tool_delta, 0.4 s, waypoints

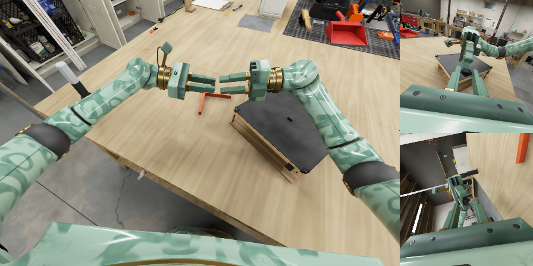R 72 310 374, -98 18 8, 18 98 -1, 32. L 34 312 377, 99 12 -9, -9 0 -100, 26. Base. Camera 1278, 0 84 55, 100 0 0

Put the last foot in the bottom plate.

R501500523499500499500 L500500500500499500497
